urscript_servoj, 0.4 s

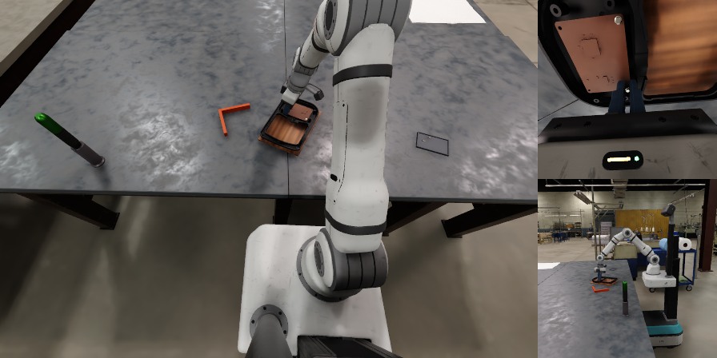R joints -7 39 98 17 37 -71, 640 107 35, 9 19 -98, -90 43 0, 6. Torso joints 405. Base. Camera -11 153 658, 48 2 -88, 4 -100 0
servoj([-0.1155, 0.6894, 1.7064, 0.2921, 0.6460, -1.2344])
rq_move(241)
set_torso([0.405])
set_base([0.000, 0.000, 0.0000])

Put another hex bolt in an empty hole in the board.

servoj([-0.1158, 0.6916, 1.7011, 0.2887, 0.6549, -1.2298])
rq_move(206)
set_base([0.000, 0.000, 0.0001])
